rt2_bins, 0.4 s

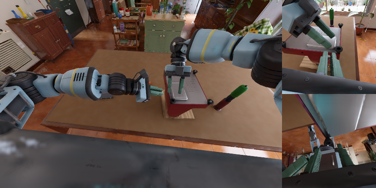R 470 -127 241, -70 0 -72, 0 -100 0, 42. L 451 -54 247, 25 -87 -42, -96 -15 -25, 8. Base. Camera 156 8 605, 60 6 -79, 11 -99 0

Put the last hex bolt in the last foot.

0 128 128 128 128 128 128 157 117 90 135 94 161 138 238 128 128 128
